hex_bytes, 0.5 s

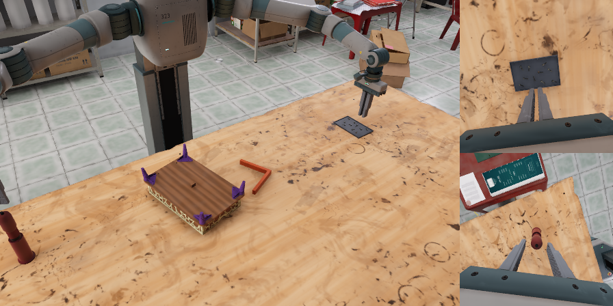R -613 712 672, -1 100 0, -6 0 100, 56. L 586 863 1387, 0 100 0, -56 0 83, 9. Base. Camera 1684, 0 62 79, 100 0 0

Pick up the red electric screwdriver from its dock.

7EA80CA3C800800800904800800800800800800ED1800800800
